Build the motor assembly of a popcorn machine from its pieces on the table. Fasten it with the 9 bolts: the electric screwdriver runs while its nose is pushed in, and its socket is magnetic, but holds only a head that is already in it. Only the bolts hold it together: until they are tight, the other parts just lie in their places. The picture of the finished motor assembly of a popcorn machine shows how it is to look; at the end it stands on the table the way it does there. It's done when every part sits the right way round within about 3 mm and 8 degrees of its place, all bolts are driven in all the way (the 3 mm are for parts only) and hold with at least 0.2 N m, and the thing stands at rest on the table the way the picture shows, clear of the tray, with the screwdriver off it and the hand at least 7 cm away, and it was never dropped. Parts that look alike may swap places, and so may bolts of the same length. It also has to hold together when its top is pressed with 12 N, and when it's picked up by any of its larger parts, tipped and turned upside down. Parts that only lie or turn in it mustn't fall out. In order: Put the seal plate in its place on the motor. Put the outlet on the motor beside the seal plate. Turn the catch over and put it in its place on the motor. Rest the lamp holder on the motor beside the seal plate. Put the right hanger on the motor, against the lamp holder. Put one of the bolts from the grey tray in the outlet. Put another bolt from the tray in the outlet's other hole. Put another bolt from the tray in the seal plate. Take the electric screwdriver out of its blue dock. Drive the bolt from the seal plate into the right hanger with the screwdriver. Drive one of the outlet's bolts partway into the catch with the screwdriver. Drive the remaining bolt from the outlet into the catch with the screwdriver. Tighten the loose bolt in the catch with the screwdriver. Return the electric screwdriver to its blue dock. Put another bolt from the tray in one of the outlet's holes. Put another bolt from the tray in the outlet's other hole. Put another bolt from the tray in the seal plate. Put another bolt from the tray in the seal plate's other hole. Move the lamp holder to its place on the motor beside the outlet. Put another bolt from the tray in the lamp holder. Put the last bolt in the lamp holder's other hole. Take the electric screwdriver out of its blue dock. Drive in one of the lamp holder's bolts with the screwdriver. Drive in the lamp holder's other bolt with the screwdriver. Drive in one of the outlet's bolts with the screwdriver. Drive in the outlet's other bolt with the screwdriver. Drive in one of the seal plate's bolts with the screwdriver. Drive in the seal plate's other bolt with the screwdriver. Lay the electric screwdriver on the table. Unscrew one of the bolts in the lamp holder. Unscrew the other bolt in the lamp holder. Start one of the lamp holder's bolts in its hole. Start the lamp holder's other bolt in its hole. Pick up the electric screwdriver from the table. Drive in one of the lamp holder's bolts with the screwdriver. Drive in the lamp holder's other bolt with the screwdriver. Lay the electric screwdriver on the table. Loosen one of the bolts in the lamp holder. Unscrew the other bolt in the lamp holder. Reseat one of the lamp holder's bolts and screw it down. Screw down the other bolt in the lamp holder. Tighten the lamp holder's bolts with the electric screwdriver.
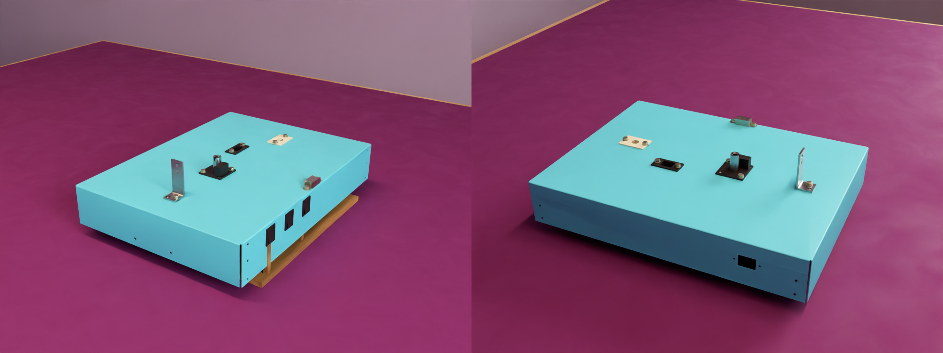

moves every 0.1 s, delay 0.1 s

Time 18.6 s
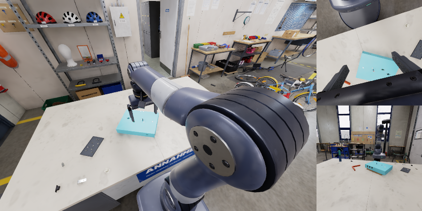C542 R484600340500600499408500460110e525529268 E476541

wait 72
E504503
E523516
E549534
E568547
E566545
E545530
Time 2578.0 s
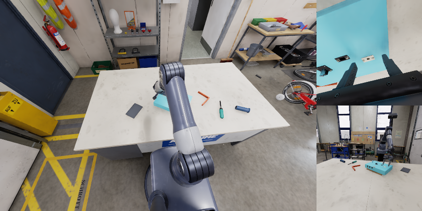C554 R509691422522587544410500544065e509573345 E494554

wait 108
R500499499500500500489
R501496500499505502500
R502492501498512504470
R502493501497518507500
R501497501497523509473
R501500501496524509500
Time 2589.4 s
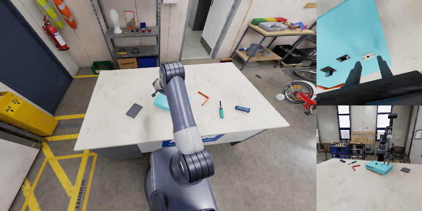C554 R509689423523590536422495562032e510574346 E494554

R501501501496525509485
R501501500496526510500
R500501500496525510500
R500501501496525509500
R500501502496525509500
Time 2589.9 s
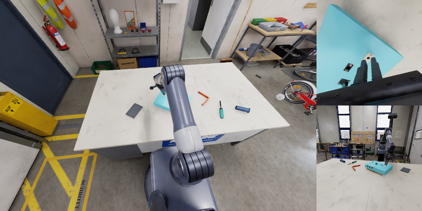C554 R508690424520596518461491592012e512580349 E494554

R500501502496525509500
R500502502497525509500
R500502501497526510500
R499502501496525510500
R499504502496522509500
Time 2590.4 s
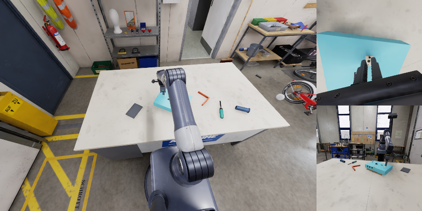C554 R508691425508600504511495599012e516587353 E494554

R499507502497518507500
R500506500499512504500
hold
hold
hold
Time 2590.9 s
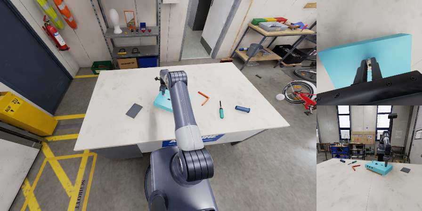C554 R511692424500600500534500594012e521589352 E494554

hold
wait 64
R500500499500498500500
R500502499500496500500
R500503499
R501502499
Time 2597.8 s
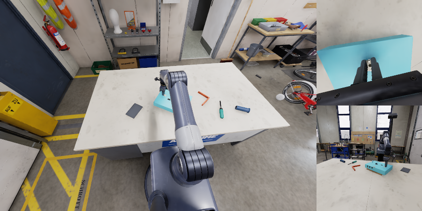C554 R507694426500600500530500595012e518591354 E494554

R501501499
hold
R500501499
hold
R501500499
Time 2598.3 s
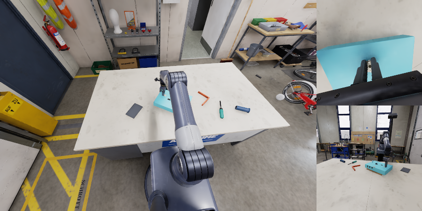C554 R507695426500600500530500595012e518592354 E494554

hold
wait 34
R500500499500500500488
hold
hold
hold
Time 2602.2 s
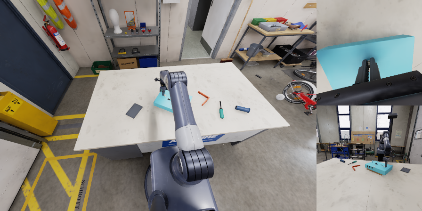C554 R507695426500600500530500595007e518591354 E494554

hold
R501500499
hold
hold
hold
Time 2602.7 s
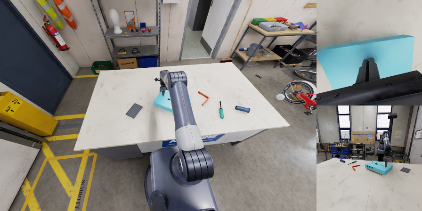C554 R507695426500600500530500595005e518591354 E494554

hold
hold
hold
hold
R500500499500496500500
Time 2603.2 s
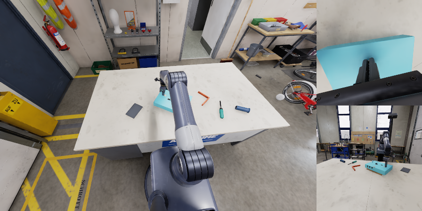C554 R507695426500600500530500595005e518591354 E494554

R501500499500490500500
R501500499500486500500
R501499499500486500500
R501499499499486501500
R500500499499486501500
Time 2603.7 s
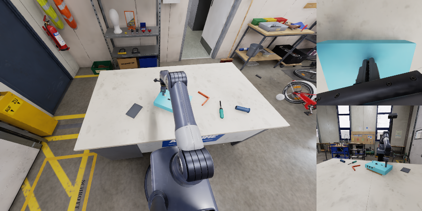C554 R507695426500600500511500599005e518592354 E494554

R500499499500486500500
R500499499500486500500
R500499499500486500500
R500499499500487501500
R500499499500487501500
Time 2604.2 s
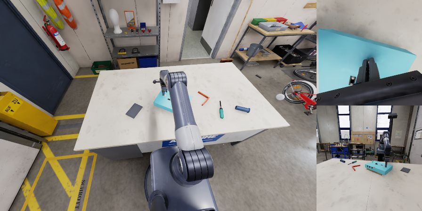C554 R511693424500600499484501599005e521590352 E494554

R501499499500487500500
R501499499500487500500
R501499499500486500500
R501499499500486500500
R501499499500487500500
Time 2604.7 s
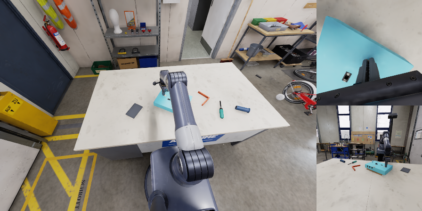C554 R511693424500600499461501592005e521590352 E494554

R501499499500491500500
hold
hold
hold
hold
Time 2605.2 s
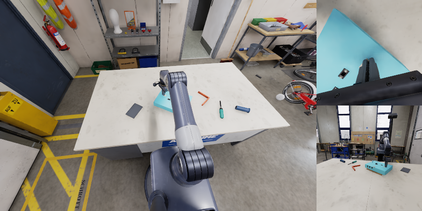C554 R511693424500600499449501586005e521590352 E494554

hold
hold
hold
hold
R501499499500497500500
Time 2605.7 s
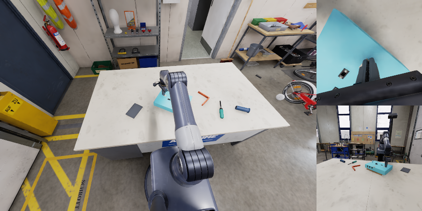C554 R511693424500600499449501586005e521590352 E494554

R500499499500479500500
R500499499500461500500
R500499499500453500500
R501499499500452500500
R501499499500451500500
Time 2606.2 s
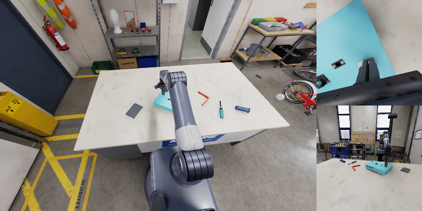C554 R507695426500600500410500544005e518592354 E494554

R501499499499451500500
R501499499499451500500
R501499499500451500500
R501499498500452500500
R501500498500452500500
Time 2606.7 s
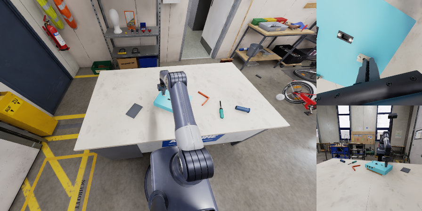C554 R507695426500600500411500453005e518591354 E494554

R501499498499452500500
R501499498499452500500
R501499498500451500500
R501499498500451500500
R501500499500452499500
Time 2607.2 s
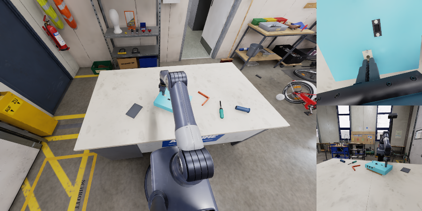C554 R511693424499600500484500401005e521589352 E494554

R501500499500451499500
R501500499500452500500
R501500499500454500500
R501500499500472500500
hold
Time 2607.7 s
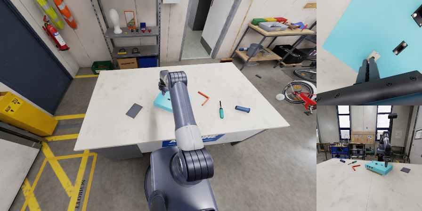C554 R507695426500600499565500424005e518591354 E494554

R501500499500499500500
hold
hold
hold
hold
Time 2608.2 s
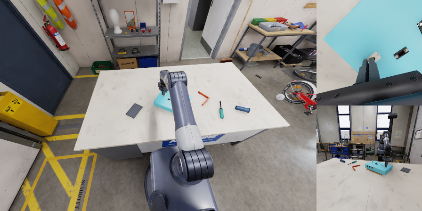C554 R507695426500600499568500426005e518591354 E494554

R501500499500500500514
R501500499500500500507
hold
R500499499
hold
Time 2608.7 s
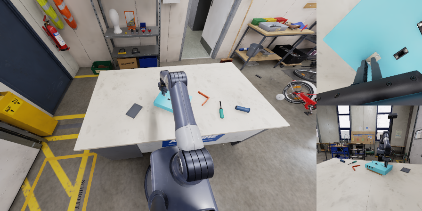C554 R507695426500600499568500426012e518591354 E494554

hold
hold
hold
hold
hold
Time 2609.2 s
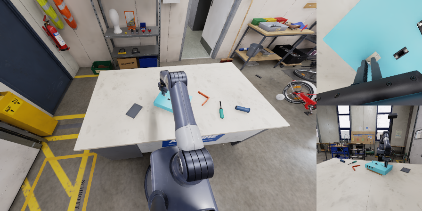C554 R507695426500600499568500426012e518591354 E494554

hold
hold
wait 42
R501497499
R501495499500503500500
R501495499500519500500
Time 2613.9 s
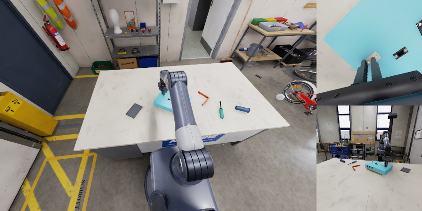C554 R507694425500600499566500425012e518591354 E494554

R501496499500535500500
R501498499500542500500
R501499499500544500500
R502499499500544500500
R503499498500544500500
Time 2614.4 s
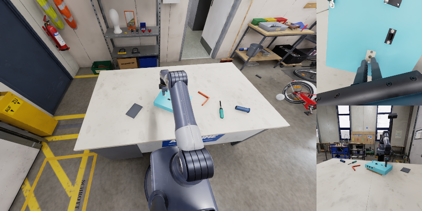C554 R508694425500600499496499400012e518590354 E494554

R503499498500544500500
R503499498500544500500
R503499498500543500500
R504499498500544500500
R504499498500544500500
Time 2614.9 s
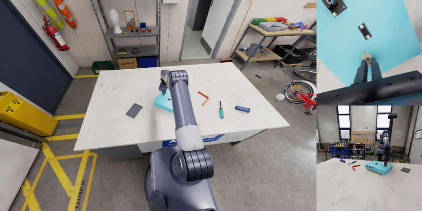C554 R509693425500600499428499430012e519589354 E494554

R503499498500543500500
R503499498500543500500
R503499497500544500500
R504499497500544500500
R505500498500544500500
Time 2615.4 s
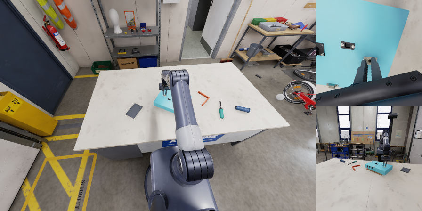C554 R511693424500600499400500507012e519588354 E494554

R504500498500544500500
R503499497500544500500
R503498498500544500500
R503499498500544500500
R502500499500543500500
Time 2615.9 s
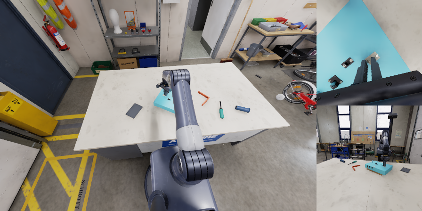C554 R513693423500600499439501579012e521588353 E494554

R502500499501543500500
R502499499501544500500
R501498499500541500500
R500499499500525500500
hold
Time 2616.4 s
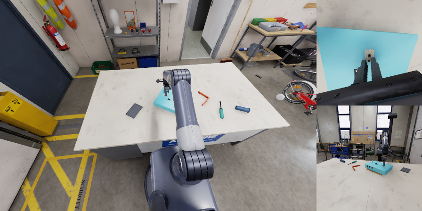C554 R513693423500600499512501599012e521587353 E494554

hold
R501499499
R501499499500500500500
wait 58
R500500499
R500501499500499500500
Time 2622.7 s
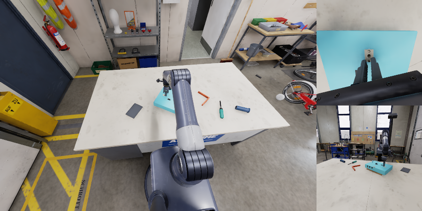C554 R513694423500600499515501599012e521587353 E494554

R500502499
R501502499
R501502499
hold
R500501499
